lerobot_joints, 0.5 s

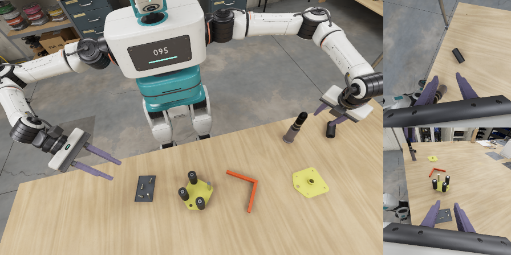R joints 54 88 -56 121 -66 51 -38, 430 -245 239, 34 63 -70, 87 -48 0, 44. L joints 86 76 -89 82 -100 103 -55, 376 574 162, -26 18 -95, 85 51 -13, 56. Torso joints 368. Base. Camera 712 31 799, -56 2 -83, 19 98 -11
{"right_j1.pos": 54.0, "right_j2.pos": 88.2, "right_j3.pos": -55.7, "right_j4.pos": 121.2, "right_j5.pos": -65.8, "right_j6.pos": 50.5, "right_j7.pos": -38.0, "right_grip.pos": 34, "left_j1.pos": 85.6, "left_j2.pos": 76.1, "left_j3.pos": -89.1, "left_j4.pos": 82.0, "left_j5.pos": -99.8, "left_j6.pos": 102.6, "left_j7.pos": -54.9, "left_grip.pos": 44, "t1.pos": 368.0, "forward.pos": 0.0, "left.pos": 0.0, "turn_left.pos": 0.0}

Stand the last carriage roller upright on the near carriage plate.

{"right_j1.pos": 55.7, "right_j2.pos": 88.1, "right_j3.pos": -54.1, "right_j4.pos": 121.0, "right_j5.pos": -65.2, "right_j6.pos": 53.3, "right_j7.pos": -36.4, "right_grip.pos": 34, "left_j1.pos": 85.5, "left_j2.pos": 66.8, "left_j3.pos": -102.3, "left_j4.pos": 56.8, "left_j5.pos": -98.2, "left_j6.pos": 90.2, "left_j7.pos": -49.5, "left_grip.pos": 44, "t1.pos": 351.4, "forward.pos": 0.0, "left.pos": -0.1, "turn_left.pos": 0.0}
